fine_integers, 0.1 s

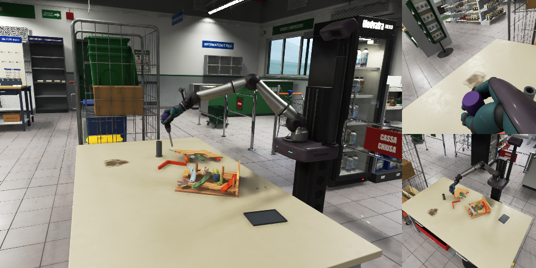R 771 -293 282, 58 52 -63, 57 -81 -15, 2, tips 16 40 123, 23 57 124, 6 56 124, -10 43 56, -22 41 51. Base. Camera 1198 1263 573, -38 -90 -22, -92 38 3
77084,-29271,28200,-24395,-6772,-10906,155,1567,4003,12288,2280,5696,12391,613,5621,12397,-974,4312,5632,-2168,4137,5102,0,0,0

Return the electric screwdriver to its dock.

77584,-36021,28695,-25480,-4919,-11812,0,1493,4738,12100,2217,5317,12300,609,5291,12281,-981,4265,5618,-2110,4068,5134,2,-1,0
